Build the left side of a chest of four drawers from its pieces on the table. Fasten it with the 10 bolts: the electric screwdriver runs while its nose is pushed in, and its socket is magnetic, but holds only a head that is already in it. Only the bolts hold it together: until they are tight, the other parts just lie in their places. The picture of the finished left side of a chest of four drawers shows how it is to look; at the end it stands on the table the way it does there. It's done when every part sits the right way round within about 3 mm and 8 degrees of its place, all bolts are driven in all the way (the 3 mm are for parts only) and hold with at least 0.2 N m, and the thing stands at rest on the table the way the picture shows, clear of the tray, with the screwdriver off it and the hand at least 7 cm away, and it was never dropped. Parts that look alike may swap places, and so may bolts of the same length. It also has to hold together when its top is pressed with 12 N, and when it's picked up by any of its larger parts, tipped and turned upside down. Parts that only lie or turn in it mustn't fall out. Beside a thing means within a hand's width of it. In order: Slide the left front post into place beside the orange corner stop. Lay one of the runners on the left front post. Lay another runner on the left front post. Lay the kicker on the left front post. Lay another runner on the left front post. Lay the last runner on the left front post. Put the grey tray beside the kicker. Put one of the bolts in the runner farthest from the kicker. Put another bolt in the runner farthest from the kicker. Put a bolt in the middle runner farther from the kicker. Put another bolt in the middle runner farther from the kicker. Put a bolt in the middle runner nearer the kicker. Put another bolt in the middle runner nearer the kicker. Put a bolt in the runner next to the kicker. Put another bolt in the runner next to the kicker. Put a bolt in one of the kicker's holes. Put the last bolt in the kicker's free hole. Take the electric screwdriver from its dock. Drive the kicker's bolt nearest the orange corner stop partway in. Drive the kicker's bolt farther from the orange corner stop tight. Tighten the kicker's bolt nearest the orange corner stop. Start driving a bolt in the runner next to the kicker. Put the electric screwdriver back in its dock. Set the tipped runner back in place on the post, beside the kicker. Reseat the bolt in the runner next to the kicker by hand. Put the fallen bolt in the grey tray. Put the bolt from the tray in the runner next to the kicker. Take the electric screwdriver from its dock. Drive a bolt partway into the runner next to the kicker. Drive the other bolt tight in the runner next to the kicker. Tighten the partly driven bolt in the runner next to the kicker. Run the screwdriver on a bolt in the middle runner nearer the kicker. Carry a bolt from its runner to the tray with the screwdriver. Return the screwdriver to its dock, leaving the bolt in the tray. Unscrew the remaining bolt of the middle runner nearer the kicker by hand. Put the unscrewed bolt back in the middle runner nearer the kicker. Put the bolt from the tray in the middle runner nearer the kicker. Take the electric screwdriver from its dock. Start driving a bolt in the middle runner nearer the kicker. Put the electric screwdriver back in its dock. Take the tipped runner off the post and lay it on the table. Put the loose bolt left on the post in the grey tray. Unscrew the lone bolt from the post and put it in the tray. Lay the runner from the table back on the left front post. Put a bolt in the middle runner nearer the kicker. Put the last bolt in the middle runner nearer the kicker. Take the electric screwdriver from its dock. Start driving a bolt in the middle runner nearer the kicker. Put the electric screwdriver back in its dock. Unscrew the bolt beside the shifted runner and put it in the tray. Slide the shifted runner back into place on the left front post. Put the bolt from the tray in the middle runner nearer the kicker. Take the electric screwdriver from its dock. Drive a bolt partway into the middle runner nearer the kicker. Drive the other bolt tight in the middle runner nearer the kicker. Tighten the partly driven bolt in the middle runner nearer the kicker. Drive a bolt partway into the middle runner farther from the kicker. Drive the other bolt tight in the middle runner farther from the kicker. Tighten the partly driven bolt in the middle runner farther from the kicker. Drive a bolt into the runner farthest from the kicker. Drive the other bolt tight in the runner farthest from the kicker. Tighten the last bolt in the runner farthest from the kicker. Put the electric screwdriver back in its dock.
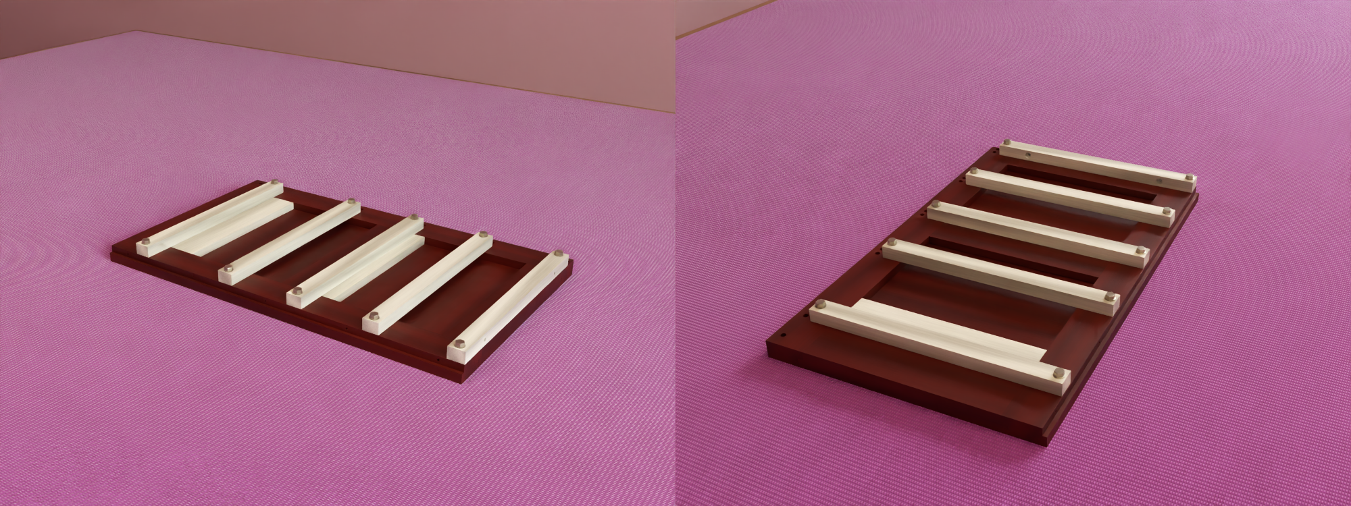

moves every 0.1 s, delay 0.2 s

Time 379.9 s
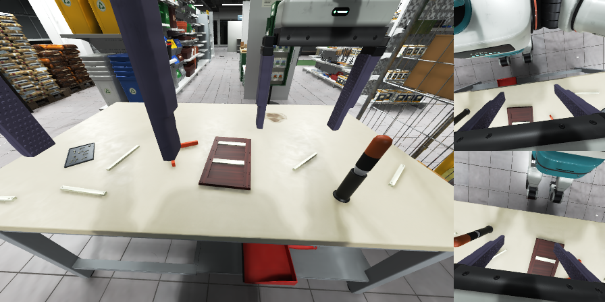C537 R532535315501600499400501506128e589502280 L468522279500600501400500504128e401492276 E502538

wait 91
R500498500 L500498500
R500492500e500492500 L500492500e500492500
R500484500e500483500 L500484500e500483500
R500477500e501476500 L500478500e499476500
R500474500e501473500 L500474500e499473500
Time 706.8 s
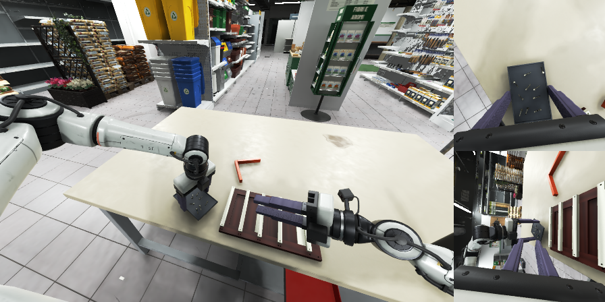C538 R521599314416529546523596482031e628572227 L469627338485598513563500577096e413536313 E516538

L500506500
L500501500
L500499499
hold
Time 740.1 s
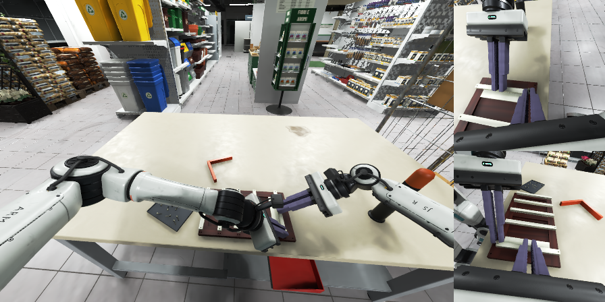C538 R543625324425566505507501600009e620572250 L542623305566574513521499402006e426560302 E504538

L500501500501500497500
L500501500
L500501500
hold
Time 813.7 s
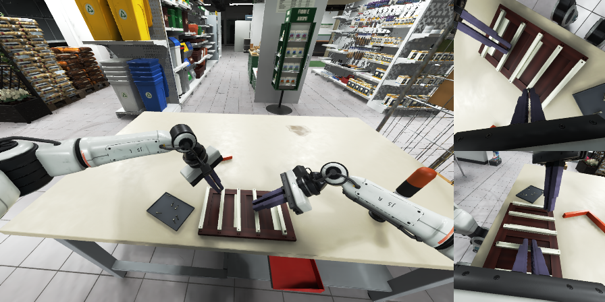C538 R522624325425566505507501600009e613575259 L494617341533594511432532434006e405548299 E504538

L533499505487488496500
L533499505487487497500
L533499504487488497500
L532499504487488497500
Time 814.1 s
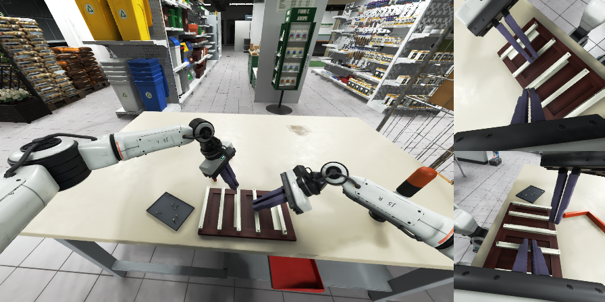C538 R522624325425566505507501600009e613575259 L509616343538592498448520417006e420550303 E504538

L528501504488489498500
L522504504491492498500
L513508503495495499500
L504511502
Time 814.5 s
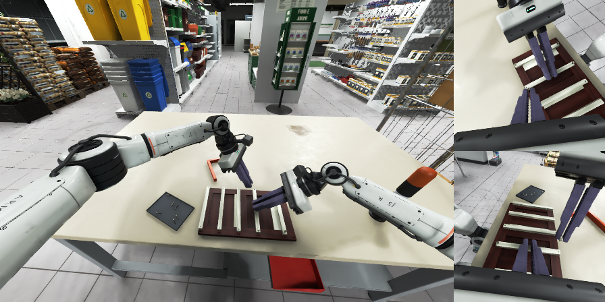C538 R522624325425566505507501600009e613575259 L522615346543589487464503407006e436552305 E504538

L501509501
L500505500
L500503500500500500500
hold
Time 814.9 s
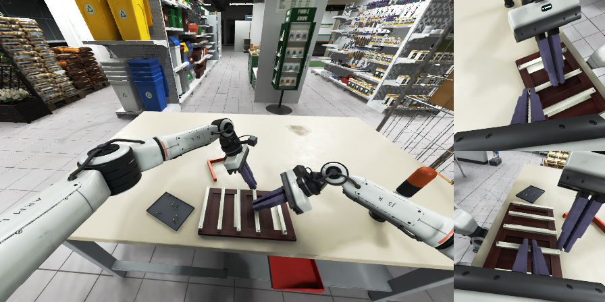C538 R522624325425566505507501600009e613575259 L526619347544588485469499405006e441555304 E504538

hold
L500501500
hold
hold
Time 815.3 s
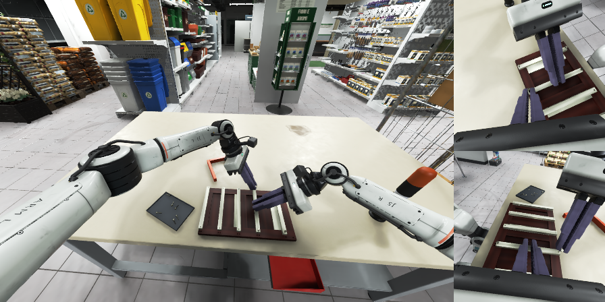C538 R522624325425566505507501600009e613575259 L526620346544588485469499405006e441555304 E504538

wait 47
L500502500
L500503500
L500504501
L500503501
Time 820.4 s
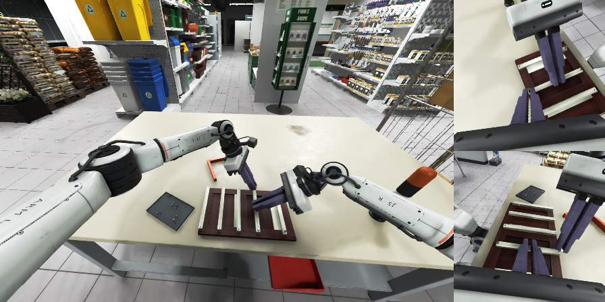C538 R522624325425566505507501600009e613575259 L526620346544588485469499405006e441555304 E504538

L500502500
L500502500
L500502501
L500502501
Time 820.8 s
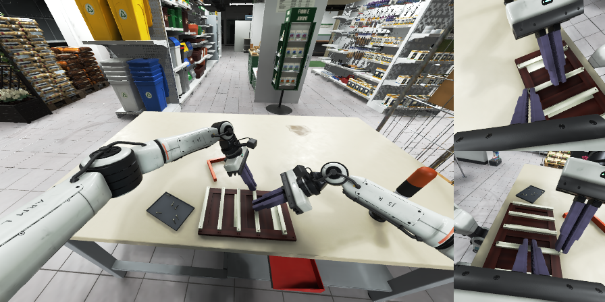C538 R522624325425566505507501600009e613575259 L526621346544588485469499405006e442556304 E504538

hold
L500501500
L500501500500500499500
L501501501499500498500
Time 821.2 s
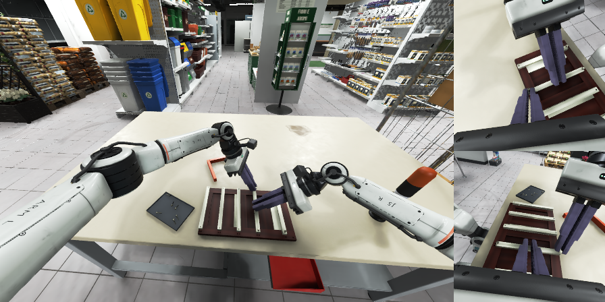C538 R522624325425566505507501600009e613575259 L526621346544588484469499405006e442556304 E504538

L500501501498500494500
L500501500497499491500
L500501500496499488500
L500501500496500487500
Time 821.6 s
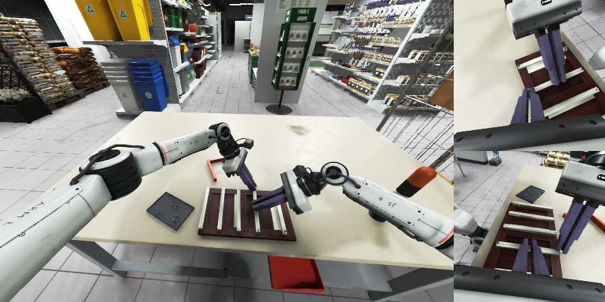C538 R522624325425566505507501600009e613575259 L526622347550585483469499405006e440558304 E504538

L500501501496500487500
L500501501496500488500
L499501500497500491500
L499501500498500494500
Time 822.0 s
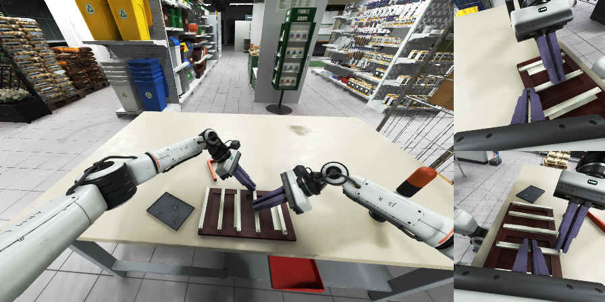C538 R523624325425566505507501600009e613575259 L525622347565573478469499405006e436564302 E504538

hold
hold
L500501500
hold
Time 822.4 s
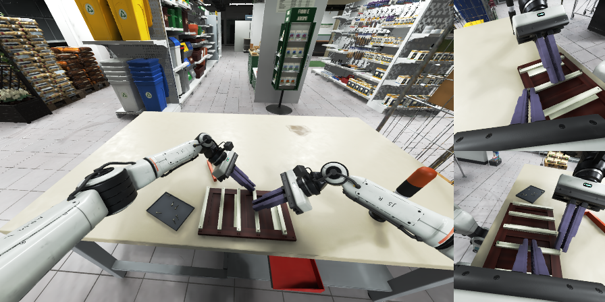C538 R522624325425566505507501600009e613575259 L524622347570567476469499405006e436567301 E504538

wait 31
L500500500500500500514
L500500500500500500505
hold
hold
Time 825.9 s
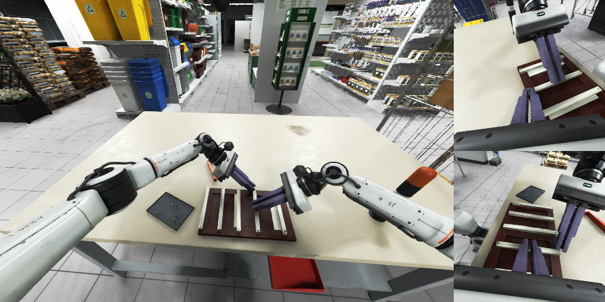C538 R522624325425566505507501600009e613575259 L525622347570567476469499405006e435567301 E504538

hold
hold
R500501499 L499498501
R500494499 L495491502
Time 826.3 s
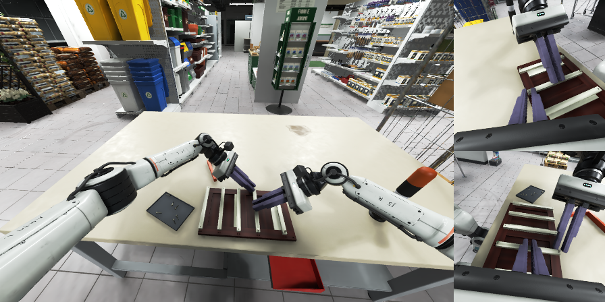C538 R522624325425566505507501600009e613575259 L524622347570567476469499405011e435567301 E504538

R497486500 L490485502503501500500
R488482502 L484486500508503502500
R478487502 L478490498512505503500
R469496502 L475495496514507504500
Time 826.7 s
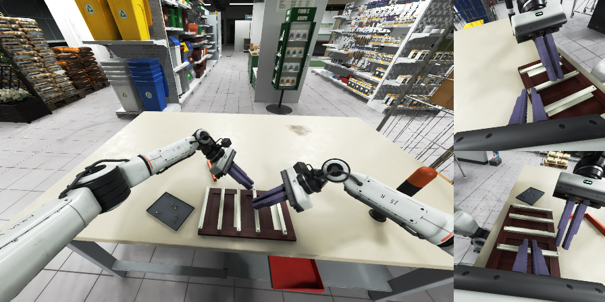C538 R521620325425566505507501600009e613574259 L521618347570568478468502405011e432566301 E504538

R466504501 L475497496516507505500
R476508502 L475498496517507505500
R488510501 L475499495516507505500
R496511500 L475499495516508505500
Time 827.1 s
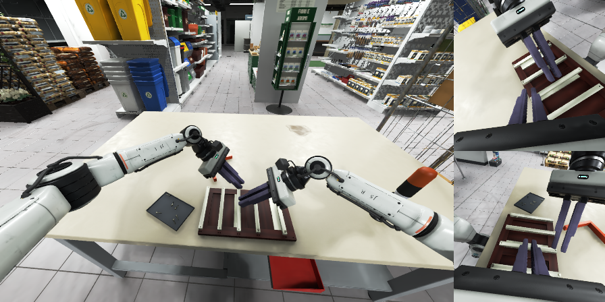C538 R509619326425566504507501600009e608575265 L511615345563577488458521411011e417563300 E504538

R499510501 L475499495516509506500
R500507501 L475499495515508507500
R500504500 L475500495515508508500e478487492
R501503499 L475500496514509508500
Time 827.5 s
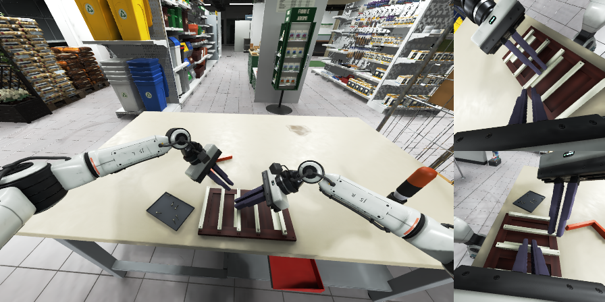C538 R507623326425566505507501600009e605577266 L500615342556583501446538425011e404559296 E504538

R501503499 L475499496514509508500
L475500496514509509500
L475501496514509509500
L475501496513509510500
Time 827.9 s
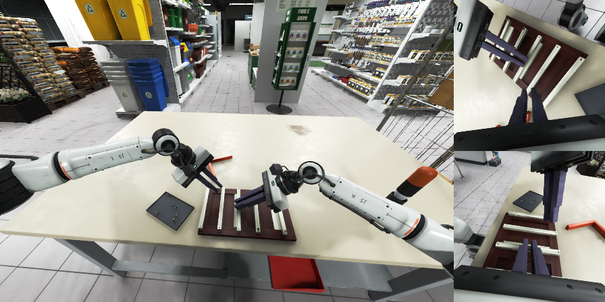C538 R507623326425566505507501600009e605578266 L489615340547587514433546442011e395554292 E504538

L474501495512509510500
L474501496512509511500
L474502496512509512500
L475501496511509512500
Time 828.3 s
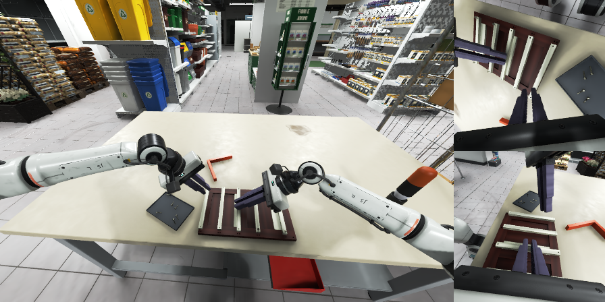C538 R507623326425566505507501600009e605578266 L478615338537589526419545462011e387551287 E504538

L474501495511509512500
L474502495511509512500
L475502495510509513500
L475502495509509514500
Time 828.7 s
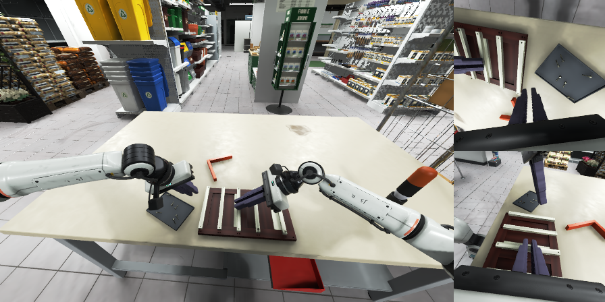C538 R507623326425566505507501600009e605578266 L467616335526589538408535481011e381549282 E504538

L474502495509509514500
L474502496509509514500
L476503496508508513500e492496491
Re499498501 L480506497507506511500
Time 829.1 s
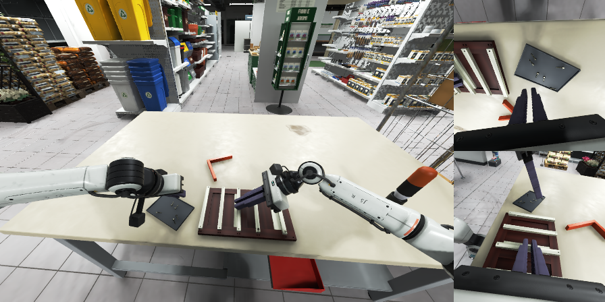C538 R507623326425566505507501600009e605578266 L455618333514586549401517499011e377548277 E504538

L486509498505504508500e497502494
Re499498500 L493512498502502504500
L497513499501501502500
L499507500
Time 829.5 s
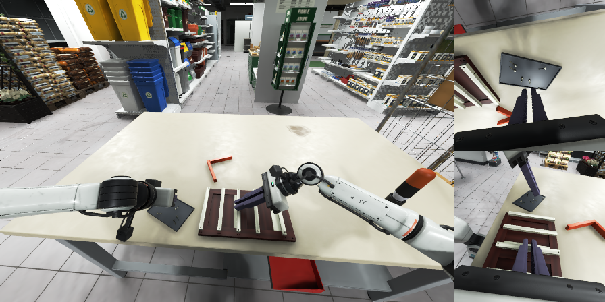C538 R507625326425566505507501600009e605578266 L448622331506583556400502508011e374549273 E504538

hold
L500501500
hold
hold
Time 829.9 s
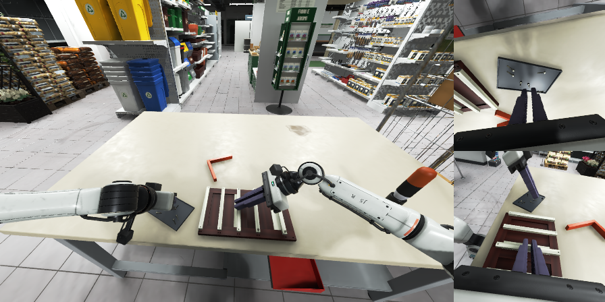C538 R507624326425566505507501600009e605578266 L447624331506582557400501509011e374550273 E504538

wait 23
L500504500
L500508499500499500500
L500508499
L500506500
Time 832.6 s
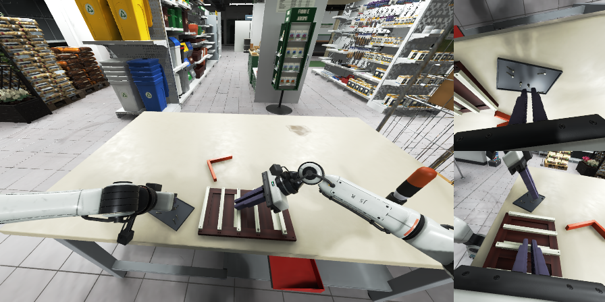C538 R507624326425566505507501600009e605578266 L447625331506582556400501508011e374550273 E504538

L500505501
L500504500
L500503500
L500502500
